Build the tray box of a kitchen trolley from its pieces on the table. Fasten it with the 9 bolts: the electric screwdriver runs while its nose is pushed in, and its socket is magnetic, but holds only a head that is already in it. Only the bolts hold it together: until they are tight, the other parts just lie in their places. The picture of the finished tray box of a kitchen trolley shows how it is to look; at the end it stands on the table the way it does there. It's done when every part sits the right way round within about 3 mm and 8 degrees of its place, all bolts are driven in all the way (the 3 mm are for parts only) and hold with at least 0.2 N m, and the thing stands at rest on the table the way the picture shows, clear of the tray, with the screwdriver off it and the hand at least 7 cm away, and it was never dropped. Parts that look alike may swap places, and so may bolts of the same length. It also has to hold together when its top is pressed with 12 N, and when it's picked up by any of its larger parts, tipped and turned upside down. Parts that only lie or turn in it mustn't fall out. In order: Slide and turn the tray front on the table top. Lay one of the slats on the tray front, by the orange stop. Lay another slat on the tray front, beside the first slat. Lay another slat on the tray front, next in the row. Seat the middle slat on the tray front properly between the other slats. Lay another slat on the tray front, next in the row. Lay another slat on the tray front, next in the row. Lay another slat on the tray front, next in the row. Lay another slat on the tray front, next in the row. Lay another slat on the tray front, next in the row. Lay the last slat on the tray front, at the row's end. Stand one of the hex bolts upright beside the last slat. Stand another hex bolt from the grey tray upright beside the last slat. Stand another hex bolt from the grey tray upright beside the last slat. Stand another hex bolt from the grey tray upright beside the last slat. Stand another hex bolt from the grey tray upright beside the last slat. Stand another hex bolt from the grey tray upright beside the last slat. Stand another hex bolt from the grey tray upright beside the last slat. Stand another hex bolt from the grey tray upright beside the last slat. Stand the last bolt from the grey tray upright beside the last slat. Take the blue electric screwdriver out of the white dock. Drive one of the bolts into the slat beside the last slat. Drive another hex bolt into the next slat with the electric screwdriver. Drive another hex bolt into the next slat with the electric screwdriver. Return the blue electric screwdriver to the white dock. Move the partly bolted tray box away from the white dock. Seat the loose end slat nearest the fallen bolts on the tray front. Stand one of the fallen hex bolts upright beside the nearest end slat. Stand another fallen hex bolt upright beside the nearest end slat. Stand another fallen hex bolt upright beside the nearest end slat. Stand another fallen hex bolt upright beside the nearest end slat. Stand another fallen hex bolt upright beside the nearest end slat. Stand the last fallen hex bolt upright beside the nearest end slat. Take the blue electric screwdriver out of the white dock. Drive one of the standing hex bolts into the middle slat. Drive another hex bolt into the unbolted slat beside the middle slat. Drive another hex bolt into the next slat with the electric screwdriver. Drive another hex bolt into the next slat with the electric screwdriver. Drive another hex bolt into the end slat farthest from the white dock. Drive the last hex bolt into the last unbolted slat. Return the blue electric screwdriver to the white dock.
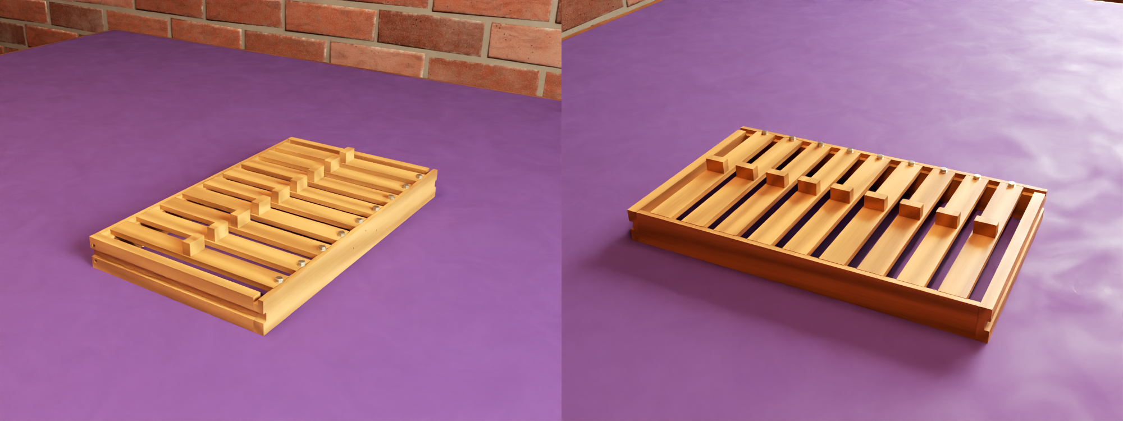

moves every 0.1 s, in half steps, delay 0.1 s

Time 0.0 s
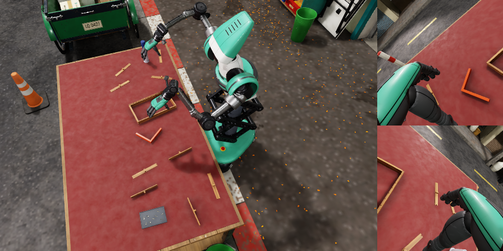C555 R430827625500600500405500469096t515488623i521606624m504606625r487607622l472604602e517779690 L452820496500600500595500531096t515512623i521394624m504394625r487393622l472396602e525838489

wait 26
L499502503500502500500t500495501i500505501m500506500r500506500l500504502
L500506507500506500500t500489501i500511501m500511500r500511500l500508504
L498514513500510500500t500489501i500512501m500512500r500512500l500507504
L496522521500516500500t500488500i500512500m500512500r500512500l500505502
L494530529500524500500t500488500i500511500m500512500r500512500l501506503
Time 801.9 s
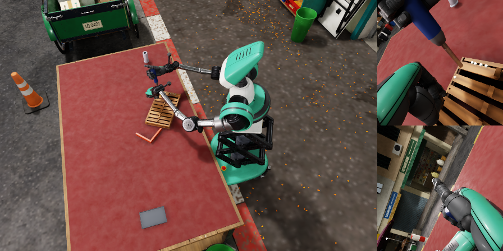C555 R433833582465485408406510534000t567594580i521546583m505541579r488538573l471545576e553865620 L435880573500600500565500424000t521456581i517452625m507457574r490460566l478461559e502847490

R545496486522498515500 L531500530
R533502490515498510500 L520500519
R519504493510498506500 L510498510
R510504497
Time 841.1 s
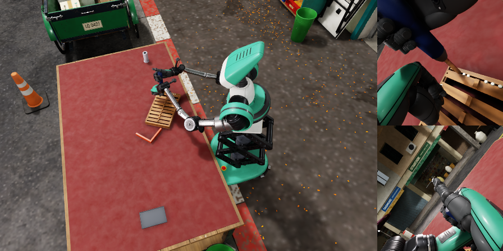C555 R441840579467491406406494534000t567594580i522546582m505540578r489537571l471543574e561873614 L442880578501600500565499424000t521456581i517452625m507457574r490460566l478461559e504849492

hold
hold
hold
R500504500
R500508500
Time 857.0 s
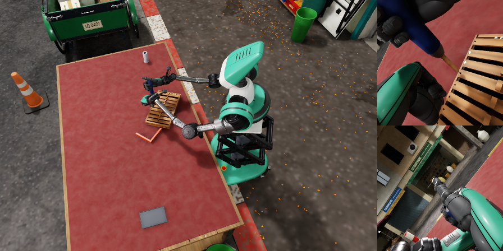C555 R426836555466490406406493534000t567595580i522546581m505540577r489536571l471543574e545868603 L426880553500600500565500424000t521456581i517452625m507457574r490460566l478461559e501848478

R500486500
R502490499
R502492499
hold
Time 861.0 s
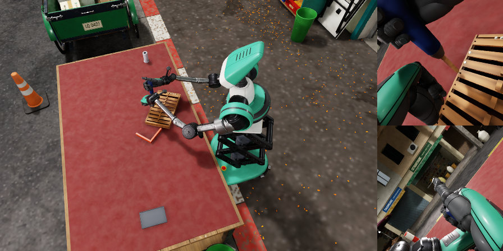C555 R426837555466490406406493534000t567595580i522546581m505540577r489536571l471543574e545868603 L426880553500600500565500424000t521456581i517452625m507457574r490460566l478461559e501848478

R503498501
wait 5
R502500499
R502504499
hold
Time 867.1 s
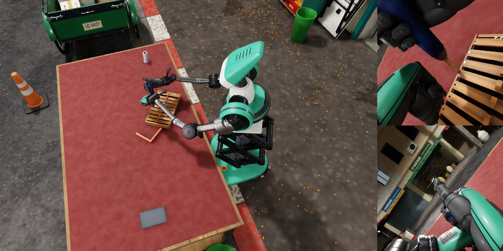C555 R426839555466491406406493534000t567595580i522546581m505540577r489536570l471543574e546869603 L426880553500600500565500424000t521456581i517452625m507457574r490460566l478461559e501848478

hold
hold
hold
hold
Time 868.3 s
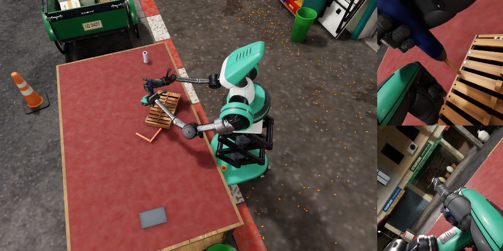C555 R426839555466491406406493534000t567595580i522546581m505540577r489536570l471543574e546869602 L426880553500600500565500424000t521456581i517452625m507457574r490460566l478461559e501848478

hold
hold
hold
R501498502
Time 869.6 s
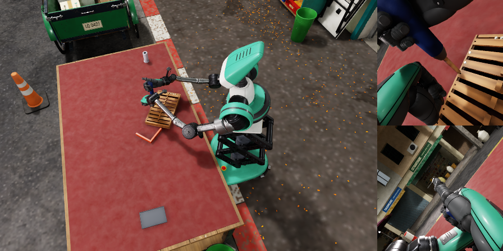C555 R426839555466490406406493534000t567595580i522546581m505540577r489536570l471543574e546869602 L426880553500600500565500424000t521456581i517452625m507457574r490460566l478461559e501848478

hold
R502502499
R502504499
hold
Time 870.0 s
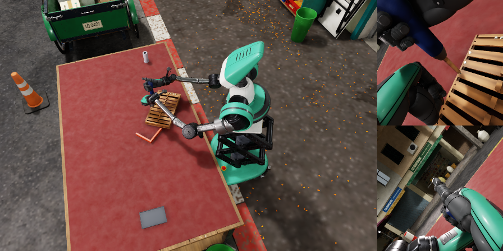C555 R426839555466490406406493534000t567595580i522546581m505540577r489536570l471543574e546869602 L426880553500600500565500424000t521456581i517452625m507457574r490460566l478461559e501848478

R500502500
hold
hold
hold
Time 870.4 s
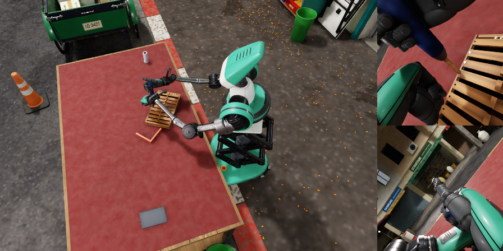C555 R426839555466491406406493534000t567595580i522546581m505540577r489536570l471543574e546869602 L426880553500600500565500424000t521456581i517452625m507457574r490460566l478461559e501848478

hold
hold
R500498500
R500496500
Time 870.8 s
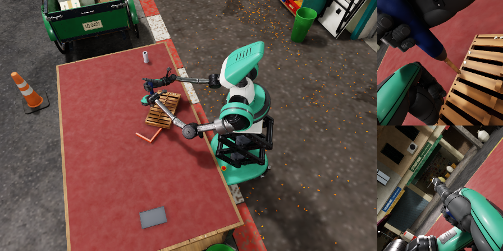C555 R426839555466491406406493534000t567595580i522546581m505540577r489536570l471543574e546869602 L426880553500600500565500424000t521456581i517452625m507457574r490460566l478461559e501848478

R500494500
R501494497
hold
Rr500501496
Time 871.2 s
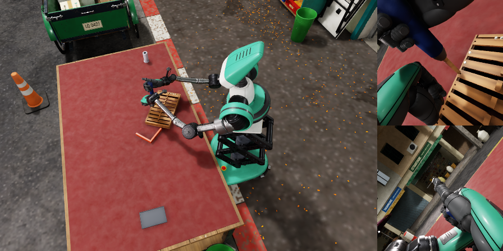C555 R426839555466491406406493534000t567595580i522546581m505540577r489536570l471543574e545869602 L426880553500600500565500424000t521456581i517452625m507457574r490460566l478461559e501848478

hold
hold
hold
Rr500501496
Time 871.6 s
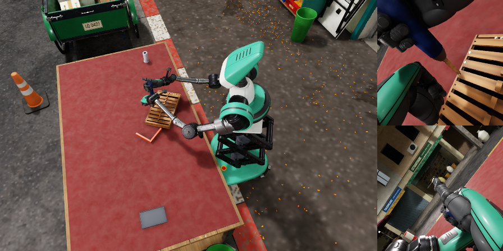C555 R426839555466490406406493534000t567595580i522546581m505540577r489536570l471543574e545869602 L426880553500600500565500424000t521456581i517452625m507457574r490460566l478461559e501848478

hold
R500500500
R502504499
R503504501
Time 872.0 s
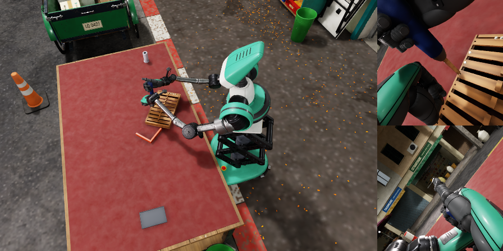C555 R426839555466490406406493534000t567595580i522546581m505540577r489536570l471543574e545869602 L426880553500600500565500424000t521456581i517452625m507457574r490460566l478461559e501848478

hold
R500502500
hold
hold
hold
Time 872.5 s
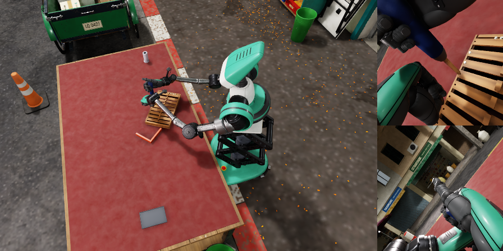C555 R426839554466491406406493534000t567595580i522546581m505540577r489536570l471543574e546869602 L426880553500600500565500424000t521456581i517452625m507457574r490460566l478461559e501848478

hold
R500500500
R500496500
R501494502
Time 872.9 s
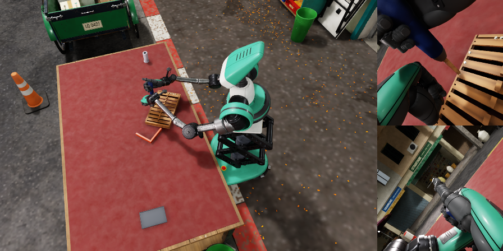C555 R426839554466491406406493534000t567595580i522546581m505540577r489536570l471543574e545869602 L426880553500600500565500424000t521456581i517452625m507457574r490460566l478461559e501848478

R502494503
R502496503r500501496
hold
hold
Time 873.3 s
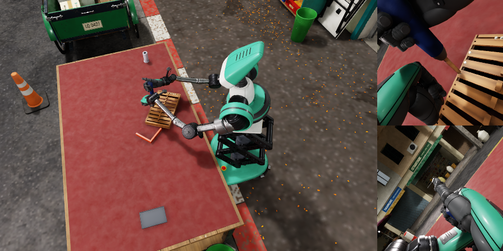C555 R426839555466490406406493534000t567595580i522546581m505540577r489536570l471543574e546869602 L426880553500600500565500424000t521456581i517452625m507457574r490460566l478461559e501848478

hold
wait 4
R500502500
hold
hold
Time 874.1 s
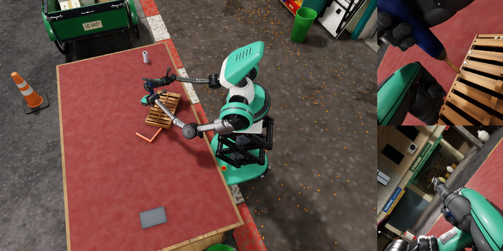C555 R426839555466490406406493534000t567595580i522546581m505540577r489536570l471543574e546869602 L426880553500600500565500424000t521456581i517452625m507457574r490460566l478461559e501848478

hold
hold
hold
hold
hold
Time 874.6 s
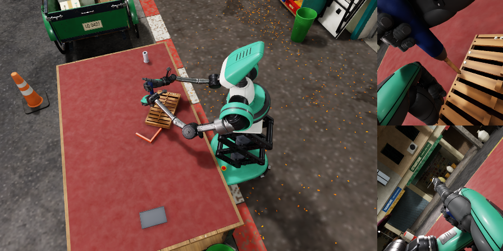C555 R426839555466491406406493534000t567595580i522546581m505540577r489536570l471543574e546869602 L426880553500600500565500424000t521456581i517452625m507457574r490460566l478461559e501848478

hold
R500496500
R500494500
R501494497
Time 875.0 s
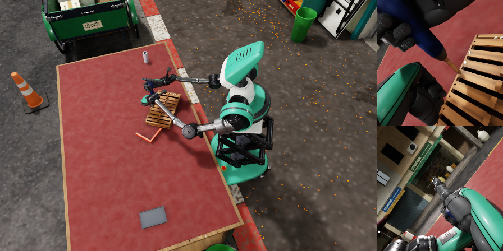C555 R426839555466491406406493534000t567595580i522546581m505540577r489536570l471543574e545869602 L426880553500600500565500424000t521456581i517452625m507457574r490460566l478461559e501848478

hold
Rr500501496
hold
hold
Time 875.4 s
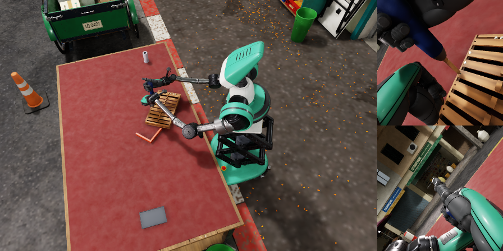C555 R426839555466490406406493534000t567595580i522546581m505540577r489536569l471543574e545869602 L426880553500600500565500424000t521456581i517452625m507457574r490460566l478461559e501848478

R500498500
hold
hold
R502498499e500498507
R502502499e502496511
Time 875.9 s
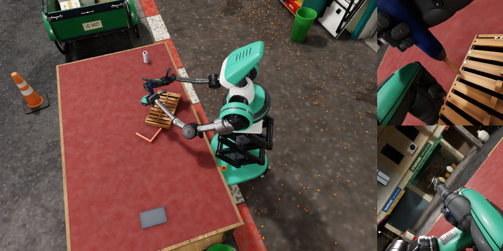C555 R426839555466490406406493534000t567595580i522546581m505540577r489536569l471543574e545869602 L426880553500600500565500424000t521456581i517452625m507457574r490460566l478461559e501848478

R500504500
R500502500
hold
hold
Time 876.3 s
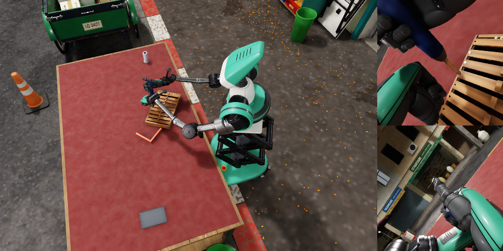C555 R426839555466490406406493534000t567595580i522546581m505540577r489536569l471543574e545869603 L426880553500600500565500424000t521456581i517452625m507457574r490460566l478461559e501848478

hold
hold
hold
R500500500
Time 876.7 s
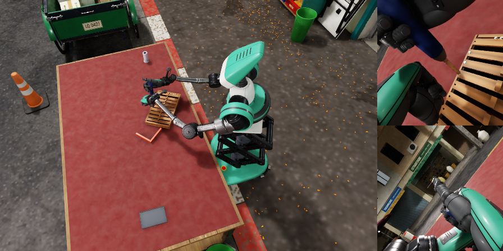C555 R426839554466491406406493534000t567595580i522546581m505540577r489536569l471543574e545868603 L426880553500600500565500424000t521456581i517452625m507457574r490460566l478461559e501848478

R500496500
R500494500
hold
R502494499
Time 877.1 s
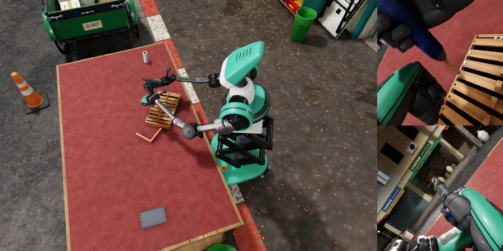C555 R426839555466491406406493534000t567595580i522546581m505540577r489536569l471543574e545868603 L426880553500600500565500424000t521456581i517452625m507457574r490460566l478461559e501848478

Rr500501496
hold
hold
hold
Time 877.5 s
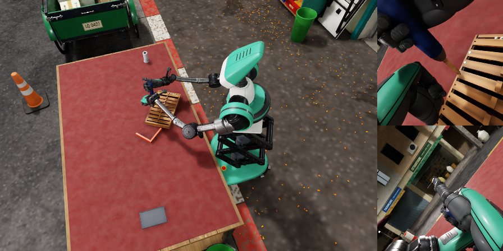C555 R426839554466490406406493534000t567595580i522546581m505540577r489535569l471543574e545868603 L426880553500600500565500424000t521456581i517452625m507457574r490460566l478461559e501848478

hold
hold
R502500499
R502502499
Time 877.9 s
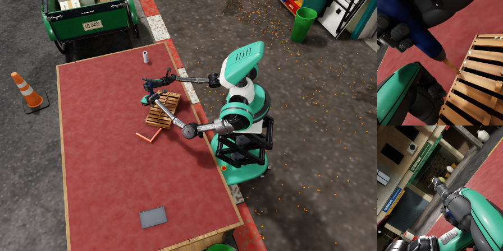C555 R426839554466490406406493534000t567595580i522546581m505540577r489535569l471543574e545868603 L426880553500600500565500424000t521456581i517452625m507457574r490460566l478461559e501848478

R502504499
hold
hold
hold
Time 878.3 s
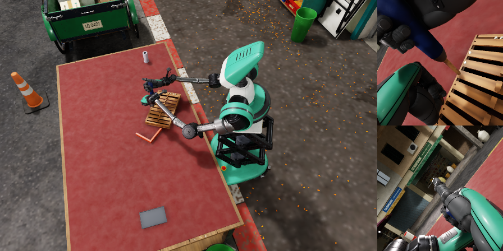C555 R426839554466490406406493534000t567595580i522546581m505540577r489535569l471543574e545869603 L426880553500600500565500424000t521456581i517452625m507457574r490460566l478461559e501848478

hold
hold
hold
hold
R501498502
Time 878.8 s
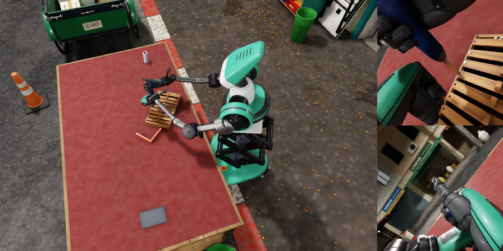C555 R426839554466491406406493534000t567595580i522546581m505540577r489535569l471543574e545869603 L426880553500600500565500424000t521456581i517452625m507457574r490460566l478461559e501848478

R501494502
R501490502
R500484500e496494509
R502480499
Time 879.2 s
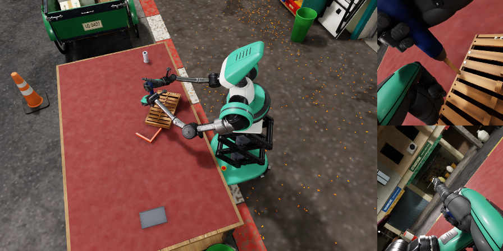C555 R426838555466491406406493534000t567595580i522546581m505540577r489535569l471543574e545868604 L426880553500600500565500424000t521456581i517452625m507457574r490460566l478461559e501848478

R502478499
R500480500
R500484500
hold
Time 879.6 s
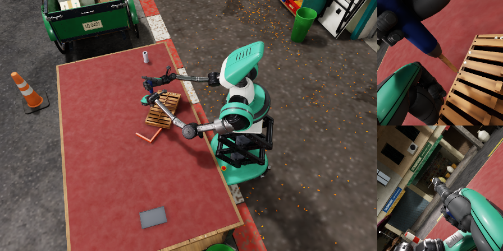C555 R426835554466490406406493534000t567595580i522546581m505540577r489535569l471543574e544867605 L426880553500600500565500424000t521456581i517452625m507457574r490460566l478461559e501848478

hold
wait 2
R502496499
hold
hold
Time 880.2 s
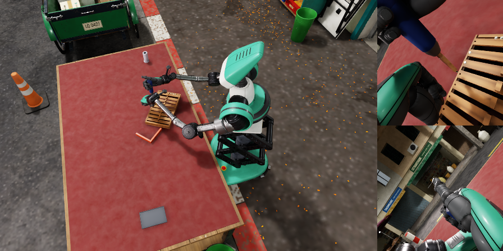C555 R426834554466490406406493534000t567595580i522546581m505540577r489535569l471543574e544867605 L426880553500600500565500424000t521456581i517452625m507457574r490460566l478461559e501848478

hold
hold
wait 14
R503504501
R507508500
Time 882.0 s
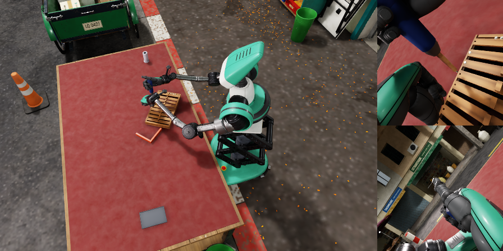C555 R426834554466490406406493534000t567595580i522546581m505540577r489535569l471543574e544867605 L426880553500600500565500424000t521456581i517452625m507457574r490460566l478461559e501848478

R507512500
R504512500
R503510498
R501508497
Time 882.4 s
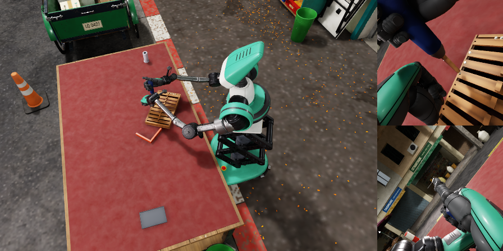C555 R427837554466490406406493534000t567595580i522546581m505540577r489535569l471543574e546868605 L426880553500600500565500424000t521456581i517452625m507457574r490460566l478461559e501848478

hold
hold
hold
hold
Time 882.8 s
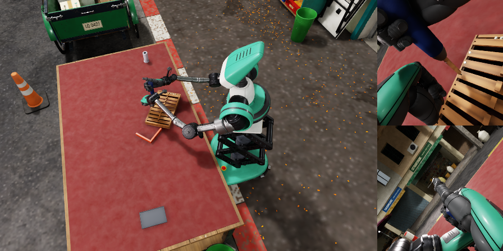C555 R427837554466491406406493534000t567595580i522546581m505540577r489535569l471543574e546868605 L426880553500600500565500424000t521456581i517452625m507457574r490460566l478461559e501848478

hold
hold
hold
R500498500
R500494500
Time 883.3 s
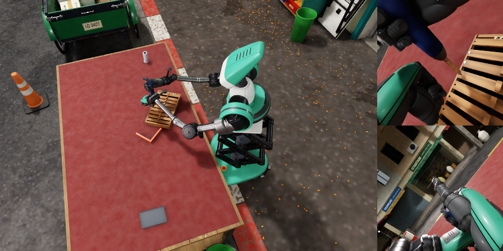C555 R427838554466491406406493534000t567595580i522546581m505540577r489535569l471543574e546868605 L426880553500600500565500424000t521456581i517452625m507457574r490460566l478461559e501848478

R498494501
R495494503
hold
hold
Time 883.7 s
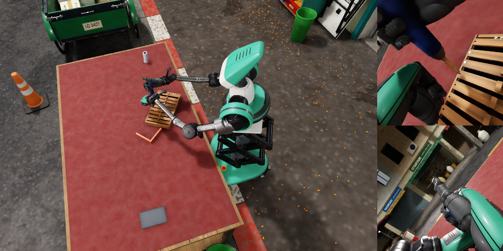C555 R426837554466490406406493534000t567595580i522546581m505540577r489535569l471543574e545868605 L426880553500600500565500424000t521456581i517452625m507457574r490460566l478461559e501848478

hold
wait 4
R500500500
R500504500
hold
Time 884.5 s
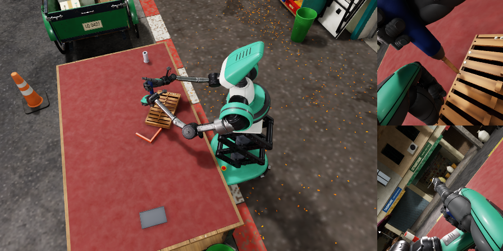C555 R426837554466490406406493534000t567595580i522546581m505540577r489535569l471543574e545868604 L426880553500600500565500424000t521456581i517452625m507457574r490460566l478461559e501848478

R500500500
hold
hold
hold
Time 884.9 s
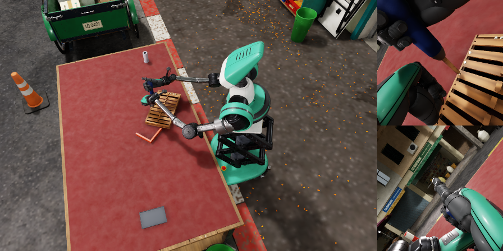C555 R426838555466490406406493534000t567595580i522546581m505540577r489535569l471543574e545868604 L426880553500600500565500424000t521456581i517452625m507457574r490460566l478461559e501848478

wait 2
R503498501
R502500503
hold
R503502501
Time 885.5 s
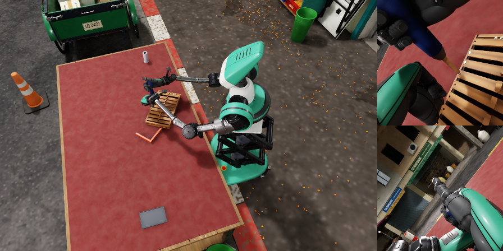C555 R426838555466490406406493534000t567595580i522546581m505540577r489535569l471543574e545868604 L426880553500600500565500424000t521456581i517452625m507457574r490460566l478461559e501848478

R502502499
hold
hold
hold
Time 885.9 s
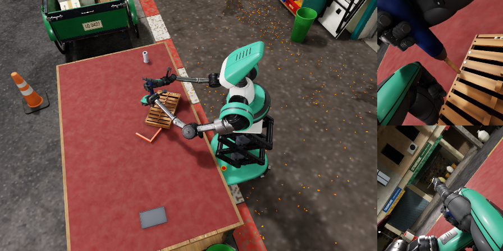C555 R426839555466490406406493534000t567595580i522546581m505540577r489535569l471543574e546869604 L426880553500600500565500424000t521456581i517452625m507457574r490460566l478461559e501848478

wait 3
R502500499
R502504499
hold
R500502500
hold
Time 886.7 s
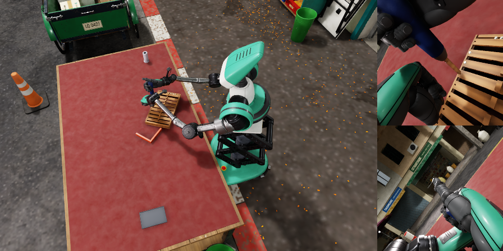C555 R426839555466490406406493534000t567595580i522546581m505540577r489535569l471543574e546869604 L426880553500600500565500424000t521456581i517452625m507457574r490460566l478461559e501848478

hold
hold
hold
hold
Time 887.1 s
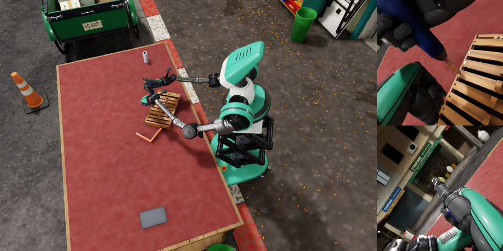C555 R426839555466491406406493534000t567595580i522546581m505540577r489535569l471543574e546869604 L426880553500600500565500424000t521456581i517452625m507457574r490460566l478461559e501848478

R500498500
R500494500
Rr500501496
hold
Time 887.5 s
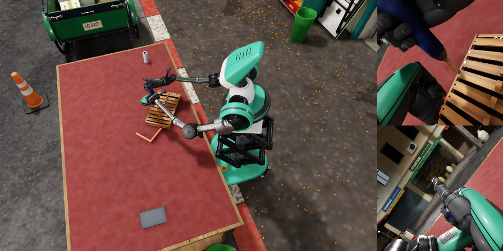C555 R426839555466491406406493534000t567595580i522546581m505540577r489535569l471543574e545869604 L426880553500600500565500424000t521456581i517452625m507457574r490460566l478461559e501848478

hold
R500496500
hold
hold
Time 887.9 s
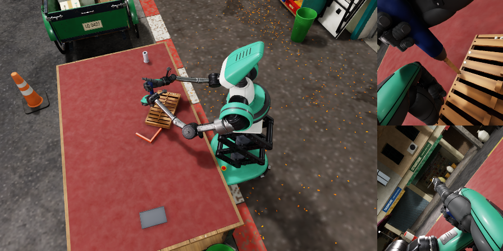C555 R426839555466490406406493534000t567595580i522546581m505539577r489535569l471543574e545868604 L426880553500600500565500424000t521456581i517452625m507457574r490460566l478461559e501848478

hold
hold
hold
R502500499
